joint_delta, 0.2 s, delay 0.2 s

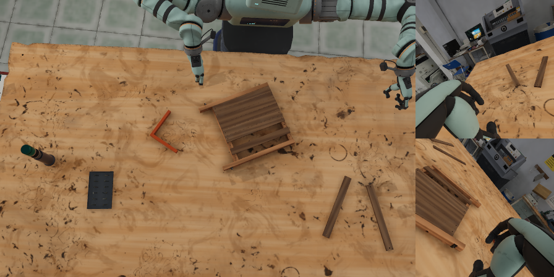R joints 63 120 -10 142 122 -75 75, 426 -247 180, 0 0 -100, 99 17 0, 20, tips 13 17 91, 14 62 91, 6 37 62. L joints -7 92 59 114 105 -96 93, 510 456 213, 27 -20 -94, -81 -57 -11, 21, tips 14 -16 91, 13 -63 92, 5 -36 62. Torso joints 78. Base. Camera 1000 -195 1466, -25 -1 -97, -5 100 1

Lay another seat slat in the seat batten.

R487483501502486491511501t500500500m500500499 L803420196396429453572499t500500500i500500500m500500500 T504
